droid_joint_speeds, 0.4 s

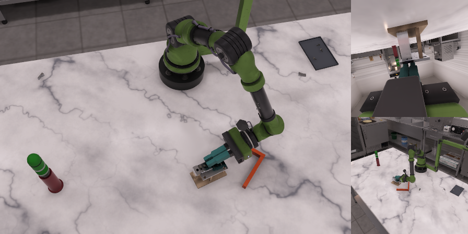R joints -16 49 18 106 -116 114 -60, 406 0 80, 24 -93 -26, 97 25 0, 6. Camera 816 -187 1096, -49 10 -86, 20 98 0

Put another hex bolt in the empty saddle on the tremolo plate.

[-0.30, 0.24, -0.30, -0.14, -0.17, 0.32, -0.08, 1.00]
